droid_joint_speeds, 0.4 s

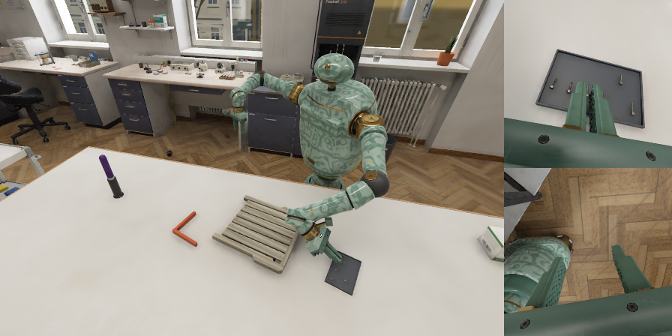R joints 134 80 -125 120 -119 101 -3, 412 -390 151, 0 0 -100, 17 -98 0, 58. L joints 89 50 -109 78 119 -143 31, 451 508 39, -43 70 -57, 85 53 0, 6. Torso joints 244. Base. Camera 977 821 823, -39 -71 -58, -88 47 0

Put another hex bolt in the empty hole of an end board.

[0.00, 0.00, 0.00, 0.00, 0.00, 0.00, 0.00, 0.48, 0.10, 0.36, 0.38, 0.65, -0.02, 0.43, -0.12, 1.00, 0.000, 0.000, 0.000, 0.000]
